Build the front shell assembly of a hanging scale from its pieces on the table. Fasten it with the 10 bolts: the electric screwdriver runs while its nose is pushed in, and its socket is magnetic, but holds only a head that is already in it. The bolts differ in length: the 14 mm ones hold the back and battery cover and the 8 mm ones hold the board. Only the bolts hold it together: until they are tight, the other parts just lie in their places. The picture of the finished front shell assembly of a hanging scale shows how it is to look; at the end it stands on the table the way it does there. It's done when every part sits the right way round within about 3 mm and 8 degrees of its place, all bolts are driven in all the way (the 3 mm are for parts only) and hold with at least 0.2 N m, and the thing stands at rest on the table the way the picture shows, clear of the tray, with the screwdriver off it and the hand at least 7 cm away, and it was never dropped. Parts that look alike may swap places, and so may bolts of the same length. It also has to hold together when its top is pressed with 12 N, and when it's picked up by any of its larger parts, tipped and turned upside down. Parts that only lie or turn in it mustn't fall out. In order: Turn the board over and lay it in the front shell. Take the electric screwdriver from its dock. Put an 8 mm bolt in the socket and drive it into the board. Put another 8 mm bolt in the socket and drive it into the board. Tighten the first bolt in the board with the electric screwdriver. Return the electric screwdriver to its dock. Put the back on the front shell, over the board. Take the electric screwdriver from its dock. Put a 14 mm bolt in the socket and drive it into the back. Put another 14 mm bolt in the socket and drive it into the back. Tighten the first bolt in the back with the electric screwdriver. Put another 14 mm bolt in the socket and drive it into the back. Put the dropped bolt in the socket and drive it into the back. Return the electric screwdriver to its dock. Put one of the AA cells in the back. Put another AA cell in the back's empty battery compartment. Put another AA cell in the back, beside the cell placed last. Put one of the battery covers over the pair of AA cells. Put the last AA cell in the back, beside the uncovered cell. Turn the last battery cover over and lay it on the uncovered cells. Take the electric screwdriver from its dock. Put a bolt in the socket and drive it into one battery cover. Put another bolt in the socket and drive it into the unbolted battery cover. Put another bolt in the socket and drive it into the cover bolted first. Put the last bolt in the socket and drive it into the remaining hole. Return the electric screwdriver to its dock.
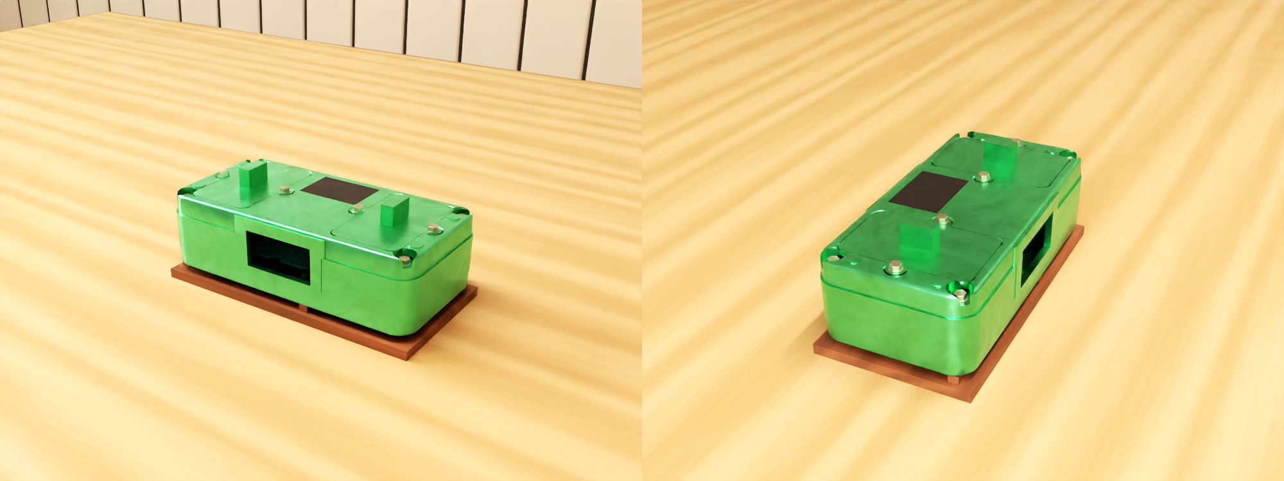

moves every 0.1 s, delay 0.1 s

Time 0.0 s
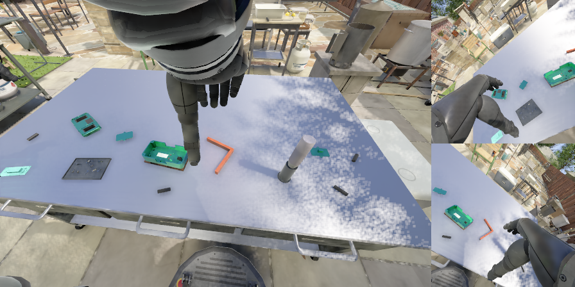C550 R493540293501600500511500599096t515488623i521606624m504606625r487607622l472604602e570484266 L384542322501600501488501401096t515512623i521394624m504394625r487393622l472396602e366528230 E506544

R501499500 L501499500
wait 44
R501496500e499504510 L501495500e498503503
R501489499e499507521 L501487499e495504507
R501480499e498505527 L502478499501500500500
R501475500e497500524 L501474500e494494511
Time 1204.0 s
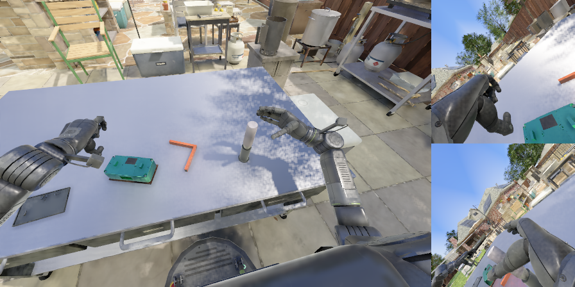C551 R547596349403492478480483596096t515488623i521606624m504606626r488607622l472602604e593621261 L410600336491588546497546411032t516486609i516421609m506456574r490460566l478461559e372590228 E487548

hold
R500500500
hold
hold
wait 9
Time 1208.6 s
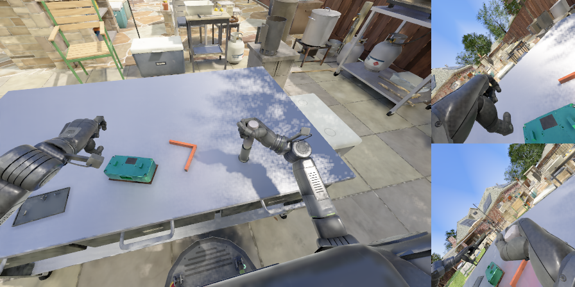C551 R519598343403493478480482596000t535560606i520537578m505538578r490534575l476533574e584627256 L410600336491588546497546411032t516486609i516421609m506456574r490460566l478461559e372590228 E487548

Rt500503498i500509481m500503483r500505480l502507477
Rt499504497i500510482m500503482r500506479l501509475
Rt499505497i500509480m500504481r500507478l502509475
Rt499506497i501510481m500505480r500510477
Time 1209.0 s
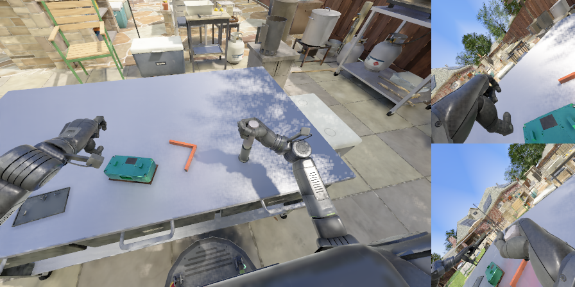C551 R519598343403493478480482596000t535561604i520537577m505538577r490533574l477532573e584627256 L410600336491588546497546411032t516486609i516421609m506456574r490460566l478461559e372590227 E487548

Rt499506497i500509480r500510476l502510475
Rt499507496m500505479r499510478l501510474
Ri500510480r499509475l501510474
Rt499508495m500505478r499510477l501510473
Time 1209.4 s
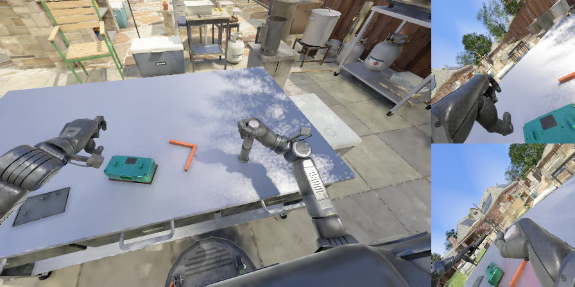C551 R519598343403493478480482596000t535562604i520536576m506537577r491532574l478532572e584627256 L410600336491588546497546411032t516486609i516421609m506456574r490460566l478461559e372590227 E487548

Ri500509479r499510475
Rt498509495m499505477l501510473
Ri500510479r499510474
Rt498510494m499506477l501511472
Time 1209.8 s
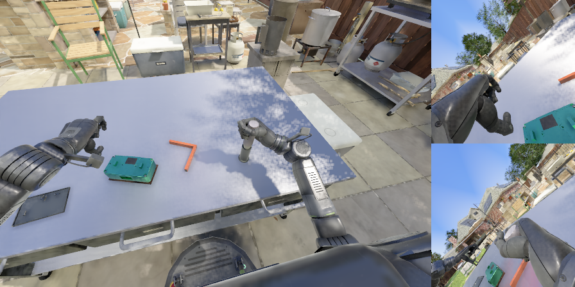C551 R519598343403493478479482596000t535562603i520535576m506536576r491531573l478531572e583627256 L410600336491588546497546411032t516486609i516421609m506456574r490460566l478461559e372590227 E487548

Rl501511473
Rt498511493i500510478m499506476l501511472
hold
Rt497512492l501511473
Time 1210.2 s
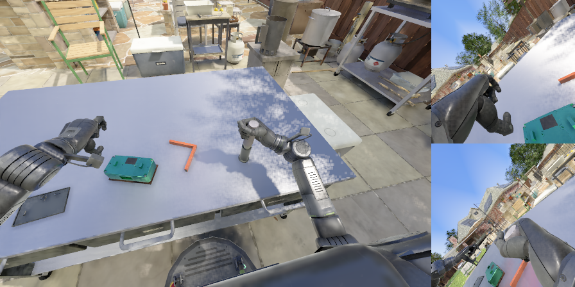C551 R519598343403493478479482596000t535562603i520535576m505535576r491530573l479530572e583627256 L410600336491588546497546411032t516486609i516421609m506456574r490460566l478461559e372590227 E487548

Ri500510478m499506476r499511474l502510473
Rt497513491i500510477l501510473
hold
Rm499506475l502510473
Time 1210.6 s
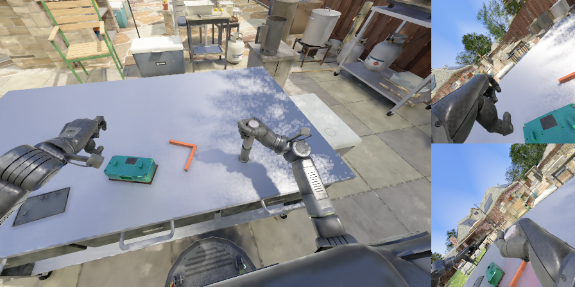C551 R519598343403493478479481596000t535563603i520535575m505535575r491530572l479529571e583627256 L410600336491588546497546411032t516486609i516421609m506456574r490460566l478461559e372590227 E487548

Rt497513491
Rt497514491
Rt497514490l500512473
Ri499510476r500512474l501512473
Rl500512473
Rl501512473
Rl501511473
Rr499512474l501510474
hold
Ri500510476
Rt497513491
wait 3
Rl500510474
Rt497513492
hold
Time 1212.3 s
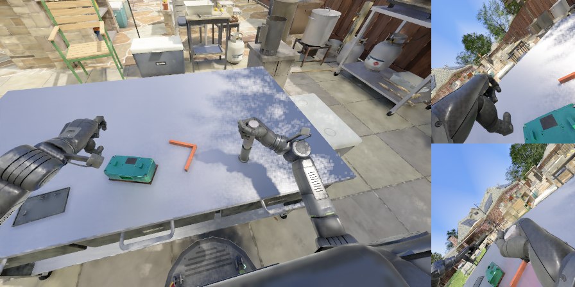C551 R519598343403493478479481596000t535564602i519534575m505534575r491530572l479529571e583627256 L410600336491588546497546411032t516486609i516421609m506456574r490460566l478461559e372590227 E487548

Rl501510474
hold
hold
hold
hold
Rr498512474
Rt497513490
hold
Rr499512474
hold
hold
hold
Rt498512492
hold
hold
hold
hold
Rt498511493
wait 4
Ri501510476r500512474
hold
hold
Rr499512474
Rt498511493
hold
R499497498i500510476 Lt500495498i500505498
R499492498 L500500499t501489498i501510498
R499482498t497511494 L501501499499499500500t501489498i501511499
